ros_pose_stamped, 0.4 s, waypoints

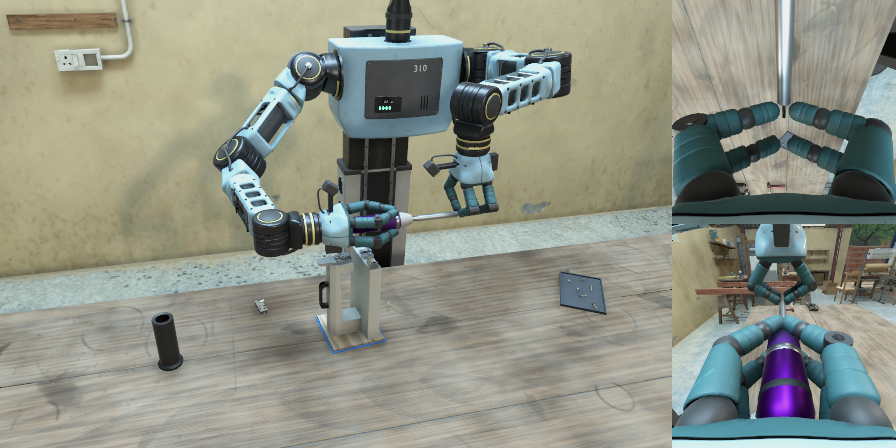R 522 -159 275, 2 100 1, 100 -2 -1, 0, tips 19 -6 129, 19 5 131, -19 11 130, -19 -12 131. L 522 -1 267, 0 6 -100, -100 1 0, 7, tips 19 11 109, 19 -11 109, -19 -11 109, -19 11 109. Base. Camera 1327 -441 709, -87 19 -46, 22 98 0
right_pose: {position: {x: 0.5217, y: -0.1591, z: 0.2750}, orientation: {x: -0.505, y: -0.490, z: -0.507, w: 0.498}}
right_gripper: {position: 0.0000}
right_thumb: {thumb_x: 0.0195, thumb_y: -0.0065, thumb_z: 0.1294}
right_index: {index_x: 0.0186, index_y: 0.0048, index_z: 0.1306}
right_middle: {middle_x: -0.0186, middle_y: 0.0110, middle_z: 0.1298}
right_ring: {ring_x: -0.0186, ring_y: -0.0115, ring_z: 0.1305}
left_pose: {position: {x: 0.5217, y: -0.0013, z: 0.2668}, orientation: {x: -0.705, y: 0.709, z: 0.022, w: 0.022}}
left_gripper: {position: 0.0066}
left_thumb: {thumb_x: 0.0186, thumb_y: 0.0115, thumb_z: 0.1090}
left_index: {index_x: 0.0186, index_y: -0.0114, index_z: 0.1087}
left_middle: {middle_x: -0.0186, middle_y: -0.0109, middle_z: 0.1087}
left_ring: {ring_x: -0.0186, ring_y: 0.0109, ring_z: 0.1088}
base: {forward: 0.0000, left: 0.0000, turn_left: 0.000}

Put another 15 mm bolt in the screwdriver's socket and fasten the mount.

right_pose: {position: {x: 0.5212, y: -0.1665, z: 0.2748}, orientation: {x: -0.505, y: -0.492, z: -0.506, w: 0.496}}
right_thumb: {thumb_x: 0.0188, thumb_y: 0.0014, thumb_z: 0.1259}
right_index: {index_x: 0.0186, index_y: -0.0102, index_z: 0.1226}
right_middle: {middle_x: -0.0186, middle_y: -0.0024, middle_z: 0.1245}
right_ring: {ring_x: -0.0186, ring_y: 0.0030, ring_z: 0.1242}
left_pose: {position: {x: 0.5215, y: -0.0011, z: 0.2669}, orientation: {x: -0.705, y: 0.709, z: 0.022, w: 0.022}}
left_gripper: {position: 0.0063}
left_thumb: {thumb_x: 0.0186, thumb_y: 0.0113, thumb_z: 0.1090}
left_index: {index_x: 0.0186, index_y: -0.0110, index_z: 0.1087}
left_middle: {middle_x: -0.0186, middle_y: -0.0114, middle_z: 0.1091}
left_ring: {ring_x: -0.0186, ring_y: 0.0115, ring_z: 0.1091}
